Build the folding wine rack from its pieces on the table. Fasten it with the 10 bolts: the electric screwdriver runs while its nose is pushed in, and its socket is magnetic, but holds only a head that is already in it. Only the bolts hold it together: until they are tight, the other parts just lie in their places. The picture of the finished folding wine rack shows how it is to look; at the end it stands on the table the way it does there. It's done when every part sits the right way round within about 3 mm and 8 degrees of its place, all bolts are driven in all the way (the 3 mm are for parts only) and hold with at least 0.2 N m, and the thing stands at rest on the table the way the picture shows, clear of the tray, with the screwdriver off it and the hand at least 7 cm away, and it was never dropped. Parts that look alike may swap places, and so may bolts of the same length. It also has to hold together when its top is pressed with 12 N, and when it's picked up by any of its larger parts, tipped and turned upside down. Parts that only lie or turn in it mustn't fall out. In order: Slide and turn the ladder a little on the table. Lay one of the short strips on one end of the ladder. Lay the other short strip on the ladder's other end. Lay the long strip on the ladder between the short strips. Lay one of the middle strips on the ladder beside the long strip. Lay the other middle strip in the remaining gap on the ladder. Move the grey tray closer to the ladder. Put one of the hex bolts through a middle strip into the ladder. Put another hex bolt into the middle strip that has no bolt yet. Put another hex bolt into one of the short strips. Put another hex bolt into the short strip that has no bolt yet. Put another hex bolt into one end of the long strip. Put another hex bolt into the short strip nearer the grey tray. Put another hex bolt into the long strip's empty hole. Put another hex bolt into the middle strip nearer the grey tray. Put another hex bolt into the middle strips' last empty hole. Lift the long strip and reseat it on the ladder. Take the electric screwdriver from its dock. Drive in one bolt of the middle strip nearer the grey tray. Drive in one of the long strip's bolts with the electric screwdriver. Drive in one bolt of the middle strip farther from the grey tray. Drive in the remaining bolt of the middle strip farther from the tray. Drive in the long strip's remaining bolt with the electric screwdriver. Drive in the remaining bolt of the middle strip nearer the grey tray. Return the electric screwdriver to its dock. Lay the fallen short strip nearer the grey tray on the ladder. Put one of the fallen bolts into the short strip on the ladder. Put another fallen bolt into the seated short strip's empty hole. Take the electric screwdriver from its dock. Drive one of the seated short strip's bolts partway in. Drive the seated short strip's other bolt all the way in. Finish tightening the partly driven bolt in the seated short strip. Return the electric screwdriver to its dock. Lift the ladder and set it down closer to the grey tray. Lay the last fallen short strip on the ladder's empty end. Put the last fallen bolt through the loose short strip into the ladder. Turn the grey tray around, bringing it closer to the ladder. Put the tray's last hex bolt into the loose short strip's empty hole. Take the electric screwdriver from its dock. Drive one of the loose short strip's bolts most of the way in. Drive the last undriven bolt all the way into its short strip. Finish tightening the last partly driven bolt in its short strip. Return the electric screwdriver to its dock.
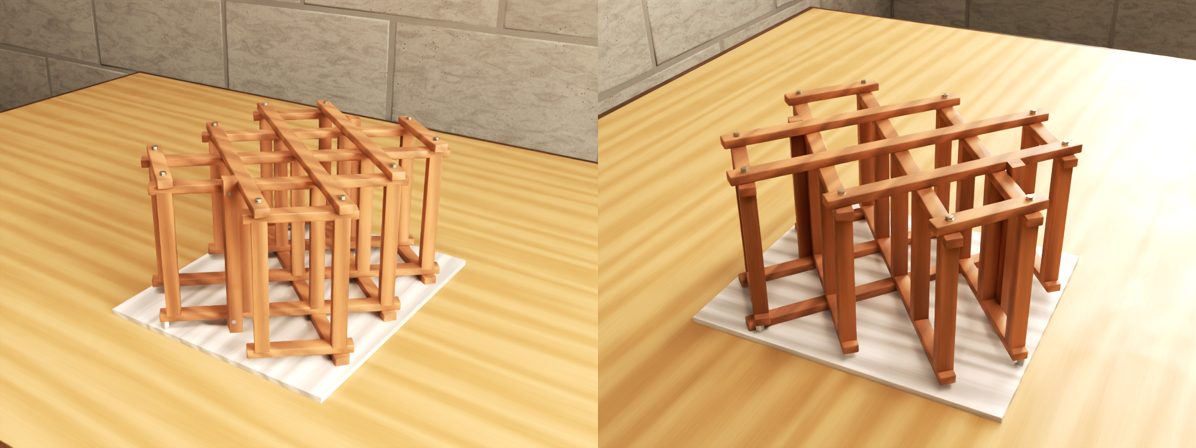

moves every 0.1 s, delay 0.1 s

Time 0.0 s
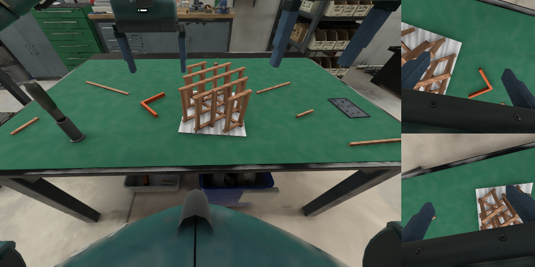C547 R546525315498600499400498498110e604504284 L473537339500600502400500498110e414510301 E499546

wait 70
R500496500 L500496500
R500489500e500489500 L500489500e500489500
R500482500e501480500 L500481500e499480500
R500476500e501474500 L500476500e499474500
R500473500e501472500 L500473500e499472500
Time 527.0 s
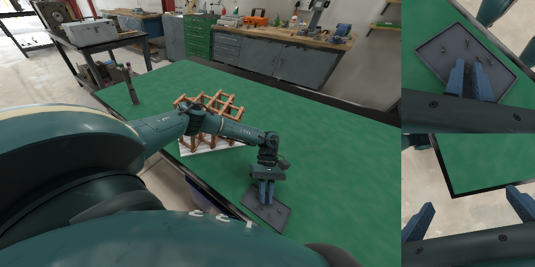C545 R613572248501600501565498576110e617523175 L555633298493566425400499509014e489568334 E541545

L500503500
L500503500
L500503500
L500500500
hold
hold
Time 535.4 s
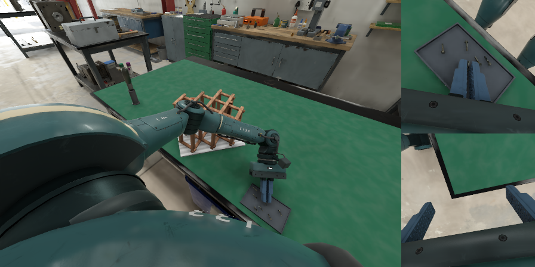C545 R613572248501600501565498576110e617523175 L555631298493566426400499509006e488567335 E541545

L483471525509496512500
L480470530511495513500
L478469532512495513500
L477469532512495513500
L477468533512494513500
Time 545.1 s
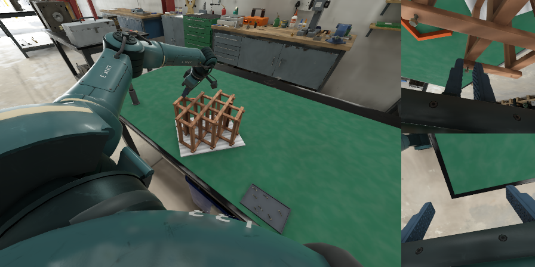C545 R613572248501600501565498576110e617523175 L480593412452584525454500411016e452529347 E541545

hold
hold
hold
hold
hold
hold
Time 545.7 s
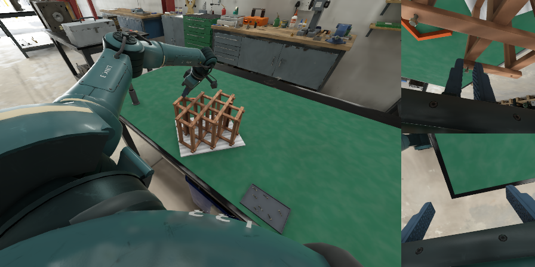C545 R613572248501600501565498576110e617523175 L480593412452584525454500411016e452529347 E541545

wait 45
L500499500
L501497500
L504494497
L509489493
L515486486498501500500
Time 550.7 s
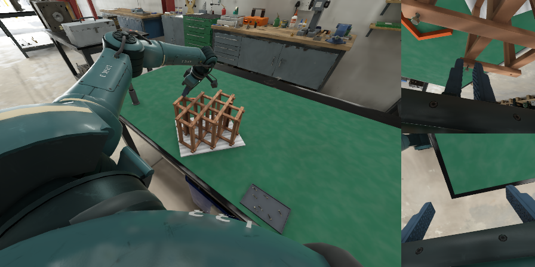C545 R613572248501600501565498576110e617523175 L480591411452584525454500411016e452529347 E541545

L522487476492503498500
L526490467487504497500e505491499
L529491461485505496500
L530493458485505496500
L531496458485505495500
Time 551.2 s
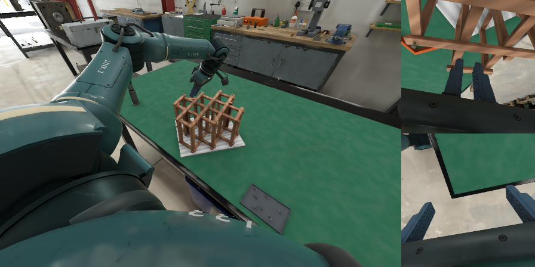C545 R613573248501600501565498576110e617523175 L490586400456588517450491414016e454525347 E541545

L531498458486505494500
L532500457486505494500
L532500457486506494500
L532501458486506493500e511500500
L531501458486506493500
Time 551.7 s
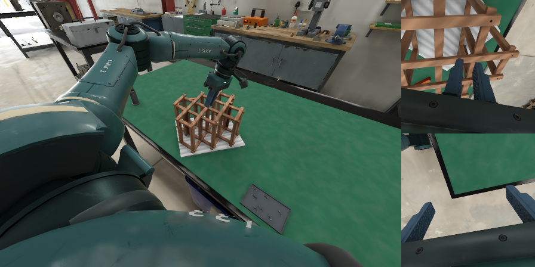C545 R613573248501600501565498576110e617523175 L508585375466594495438474426016e458525347 E541545

L531500457486505493500
L532500457487505492500
L532500458487506491500
L532500458487506491500
L532499458488506491500
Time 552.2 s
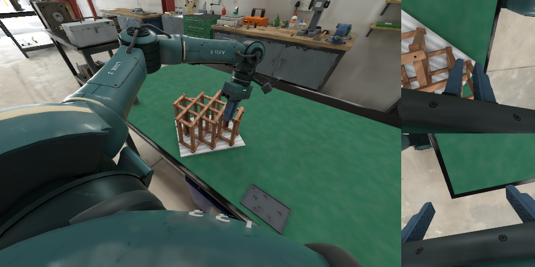C545 R613572248501600501565498576110e617523175 L523585354476594477428467439016e464527347 E541545

L532499458488505490500e514505499
L531500459488505490500
L531502460488505490500
L530509462489505489500
L526518467489505489500
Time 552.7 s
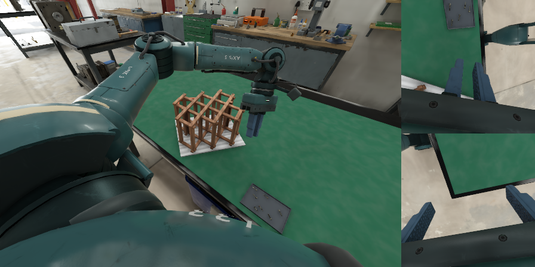C545 R613572248501600501565498576110e617523175 L541584330489589457416469456016e472531346 E541545

L522528471489505488500
L519535475490504488500
L518539476490504488500
L518540476490504488500e507531495
L518541476490504487500
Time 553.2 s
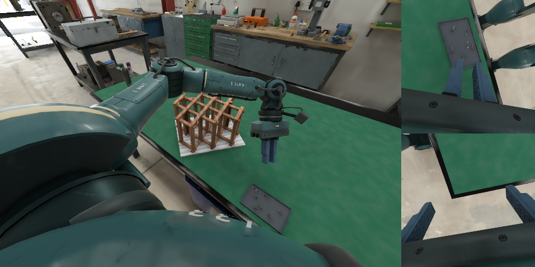C545 R613572248501600501565498576110e617523175 L552597316501582442408478468016e476545345 E541545

L517541477491503487500
L516540478491503486500
L515537479492503487500
L512532482
L507524487499500498500
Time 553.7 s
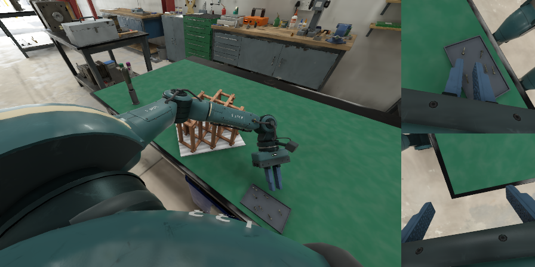C545 R613572248501600501565498576110e617523175 L562621302515567427403498478016e481564340 E541545

L503516492
L501509496
hold
hold
hold
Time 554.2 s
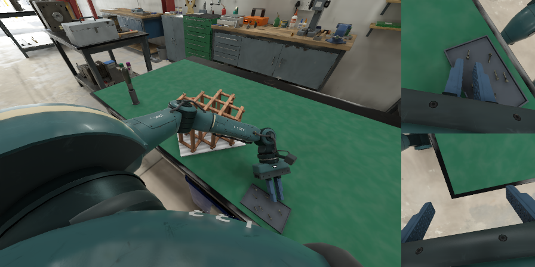C545 R613572248501600501565498576110e617523175 L564628298516566426403499478016e483568337 E541545

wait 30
L500500500500500500503
L501501498
L501501495500500500495
L502503490
L504504485500500499500
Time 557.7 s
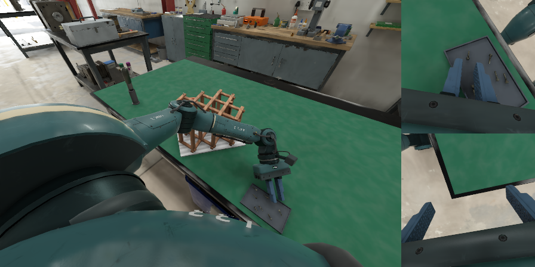C545 R613572248501600501565498576110e617523175 L564628298516566426403499478019e483569337 E541545

L504506485
L503508488
L502507493
L501505496
L500503499
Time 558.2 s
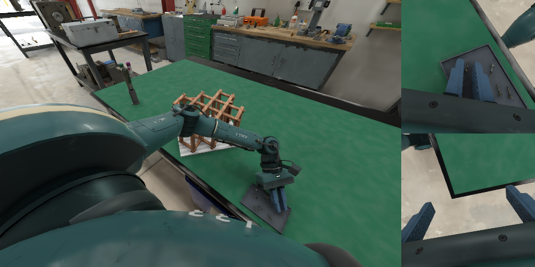C545 R613572248501600501565498576110e617523175 L565631291517565426402500478014e485571335 E541545

hold
hold
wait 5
L500502500
L501503500
L501503499
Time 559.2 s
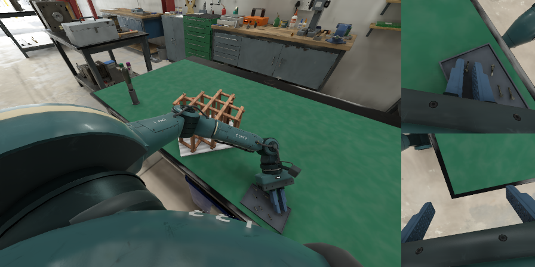C545 R613572248501600501565498576110e617523175 L565633291517566426403500478014e485571335 E541545

L500502499
L500502500
L500503500
L500500500
hold
hold
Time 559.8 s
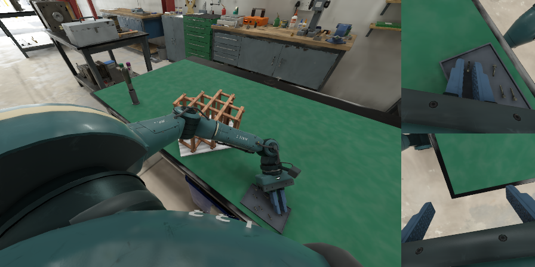C545 R613572248501600501565498576110e617523175 L566633291517565426403500478014e486572334 E541545

hold
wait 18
L500500500500500500486
hold
hold
hold
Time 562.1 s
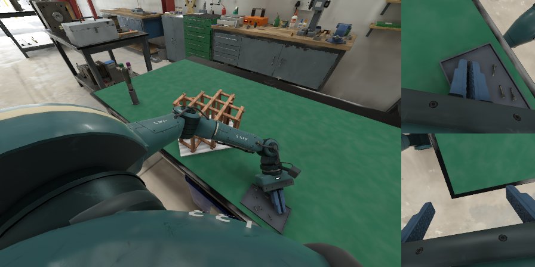C545 R613572248501600501565498576110e617523175 L566633291517565426403500478006e485572334 E541545

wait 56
L500498500
L500495501
L499487504
L497480509501499501500
L492476519506497509500
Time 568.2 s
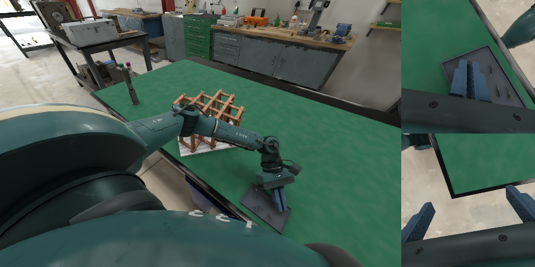C545 R613572248501600501565498576110e617523175 L565630292517566427403500478006e485571335 E541545

L487475530512496518500
L484474539516494523500
L483475543517493523500
L482474545518492522500
L482473546519491521500
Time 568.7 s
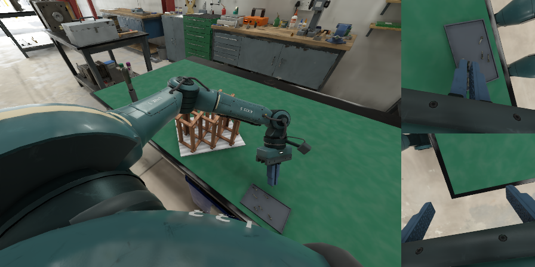C545 R613572248501600501565498576110e617523175 L559617307501582443408478466006e485553341 E541545

L483473546520491519500
L483472545521491518500e508463498
Re500500500 L483472546522490517500
L483472546523489516500e508468495
L483473546523489515500
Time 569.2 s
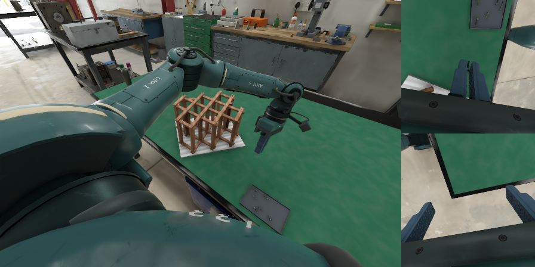C545 R613573248501600501566498576110e617522175 L549602334476595478429468438006e488534342 E541545

L484468546524490513500
L483470546525490512500
L484470545525490510500
L485474541524491508500
L487479537523492507500
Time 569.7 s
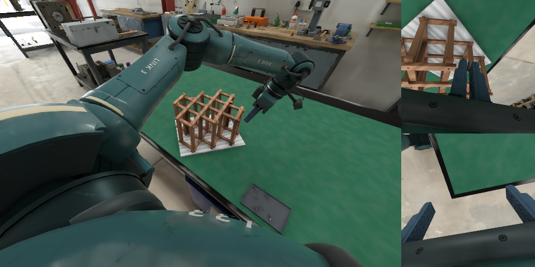C545 R613572248501600501565498576110e617523175 L541585358457589513449488415006e491521339 E541545

L492491525516495505500
L496503513
L498511505
L499513501
L500510500
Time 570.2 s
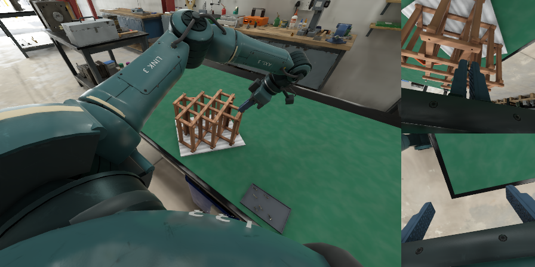C545 R613572248501600501565498576110e617523175 L537584367451583526454501411006e492519337 E541545

L500507500
hold
L500501500
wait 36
L500501500
L500502500
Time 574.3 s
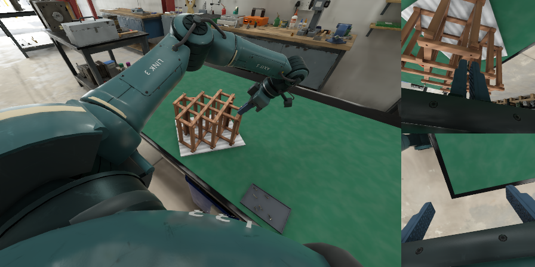C545 R613572248501600501565498576110e617523175 L538586367451583526454501411006e492521338 E541545

L499504499500500499500
L499506499
L499506499
L500505500
L500503500
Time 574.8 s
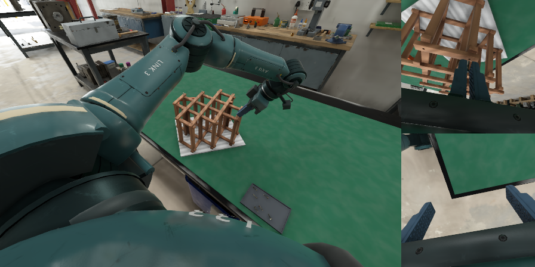C545 R613572248501600501565498576110e617523175 L537589367452584526454502411006e492521338 E541545

L500502500
L500502500
L500502500
L500502500
L500502500
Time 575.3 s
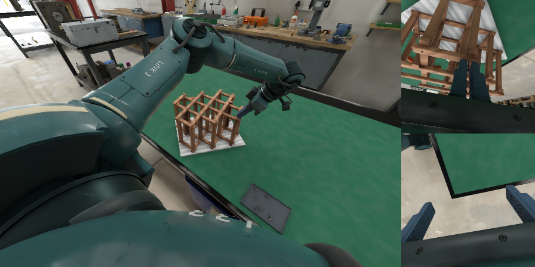C545 R613572248501600501565498576110e617523175 L537590367452584526454502411006e492522338 E541545

L500502500
L500502500
L500502500
L500502500501500500500
L500502500
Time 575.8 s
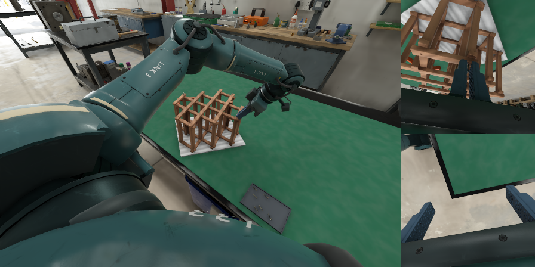C545 R613572248501600501565498576110e617523175 L537591367452584526454502411006e492523338 E541545

L500502500
L500502500
L500502500
hold
hold
hold
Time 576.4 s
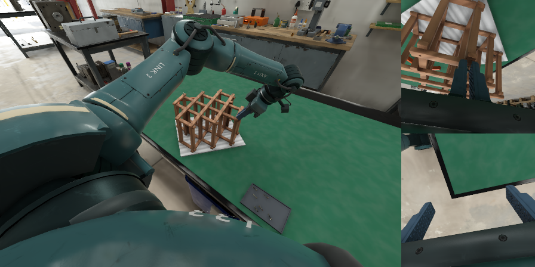C545 R613572248501600501565498576110e617523175 L537592367452584527454502411006e492523338 E541545

hold
hold
hold
L501501500500500500514
L501501500500500500510
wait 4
L499499500
hold
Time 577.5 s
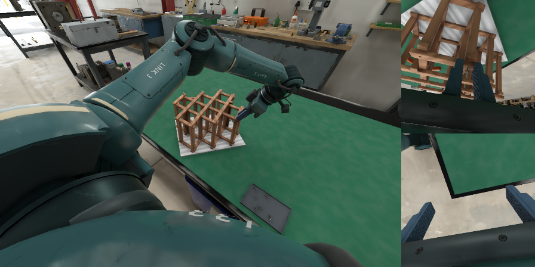C545 R613572248501600501565498576110e617523175 L537592367452584527454502411016e493523338 E541545

hold
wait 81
L501499500
L503496499
L504494495
L505493490
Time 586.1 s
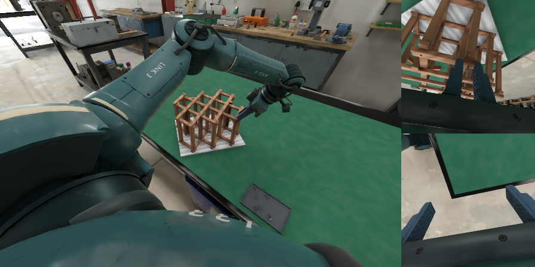C545 R613572248501600501565498576110e617523175 L538591366452583527454502411016e493523338 E541545

L506500480493502495500
L505510470482505488500
L502519463476506484500
L501524460476507483500e467511514
L501526458477507482500
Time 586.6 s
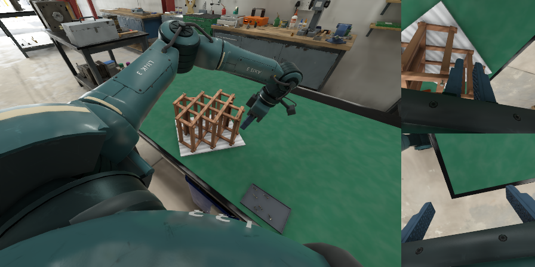C545 R613572248501600501565498576110e617523175 L540595352468595507447489416016e486523341 E541545

L501525458478507481500
L501524458479507480500
L500524457480507480500
L500523458480507479500
L500522458481507478500
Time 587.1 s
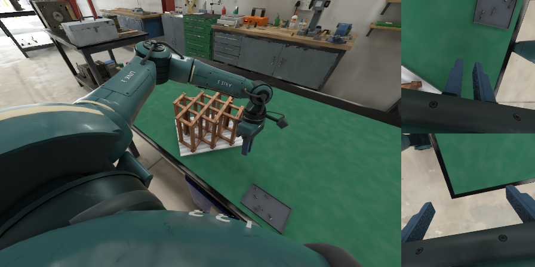C545 R613571248501600501565498576110e617522175 L540608331500596473431480430016e468534347 E541545

L500522458482506477500
L500521459483506476500e471531497
L500521461484505474500
L501521463484505473500
L502521470488503480500
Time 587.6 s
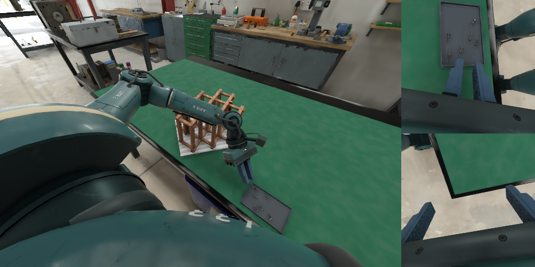C545 R613571248501600501565498576110e617522175 L540619309534575443418494443016e452550347 E541545

L503521478
L503517486499500498500
L502511493
L501506497
hold
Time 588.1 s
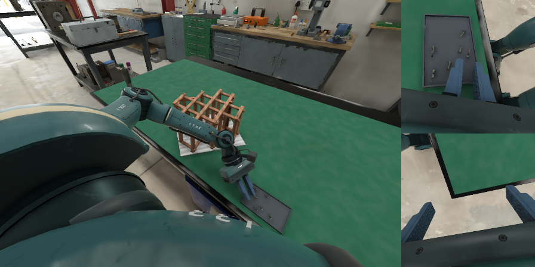C545 R613571248501600501565498576110e617523175 L541627301541565437416500445016e449562344 E541545

hold
hold
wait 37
L500500500500500500496
L501500498
L503501495500501500500
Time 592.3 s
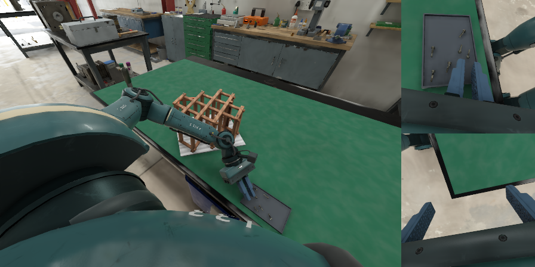C545 R613571248501600501565498576110e617522175 L541628300541565437416500445012e450562344 E541545

L507502490500503500500
L510503486500504500500
L509505485500503500500
L507507489
L504506494
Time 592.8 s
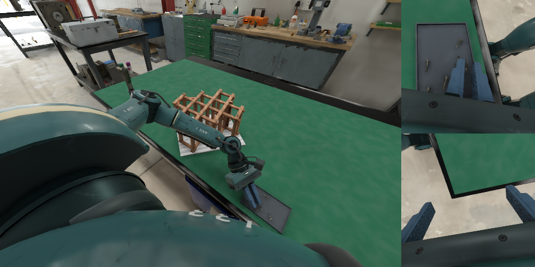C545 R613571248501600501565498576110e617522175 L545630294538565435414500449012e455564343 E541545

L502504497
hold
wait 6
L500501500
L500502500
L500503500
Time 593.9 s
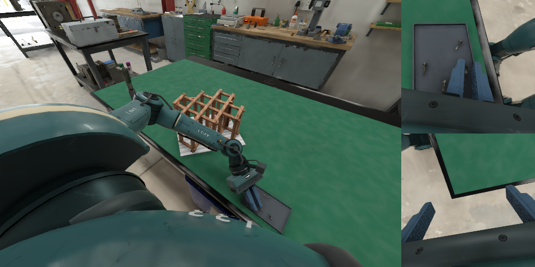C545 R613571248501600501565498576110e617522175 L545631293539565435414500449012e457565343 E541545

L500504500
L500504500
L500500500
hold
hold
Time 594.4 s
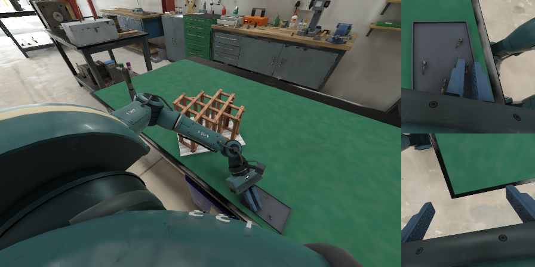C545 R613571248501600501565498576110e617523175 L546632293539565435414500449012e457566343 E541545

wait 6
L501500500
L502500501
L503500502
L503500501
L502500501
L502500501
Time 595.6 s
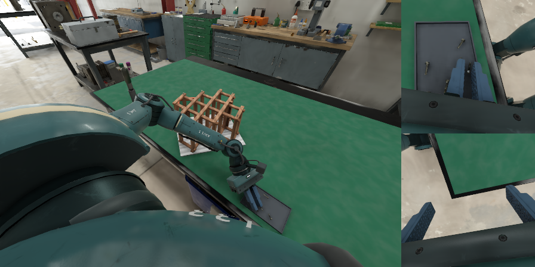C545 R613571248501600501565498576110e617522175 L546632294539565435414500449012e458566343 E541545

L502500501
hold
hold
hold
hold
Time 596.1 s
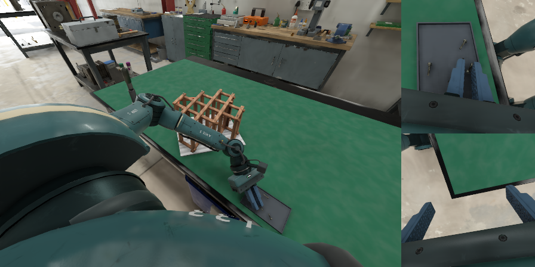C545 R613571248501600501565498576110e617522175 L547632294539565435414500449012e458566343 E541545

hold
hold
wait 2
L500500500500501500500
L500499500
L499496500500502500500
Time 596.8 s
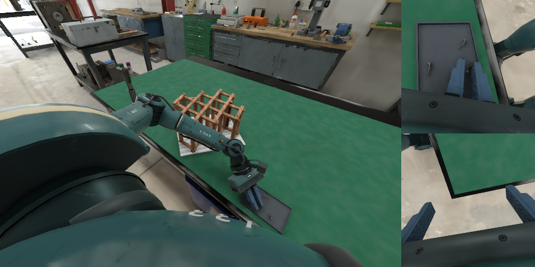C545 R613571248501600501565498576110e617522175 L547632294538565435414500450012e458566343 E541545

L498493502500504500500
L497492505500506500500
L495492509500508501500
L494494512500508501504
L494496514500508500500
